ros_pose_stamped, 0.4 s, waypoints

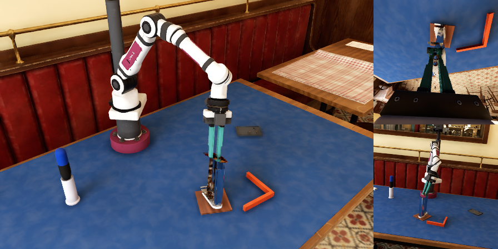R 365 -314 196, -2 -34 -94, 96 24 -11, 13. Camera 354 -1134 804, -8 85 -52, 100 9 0
pose: {position: {x: 0.3652, y: -0.3142, z: 0.1961}, orientation: {x: 0.599, y: 0.781, z: -0.144, w: 0.097}}
gripper: {position: 0.0129}

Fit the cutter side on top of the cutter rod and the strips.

pose: {position: {x: 0.3659, y: -0.3139, z: 0.1941}, orientation: {x: 0.603, y: 0.783, z: -0.128, w: 0.074}}
gripper: {position: 0.0001}
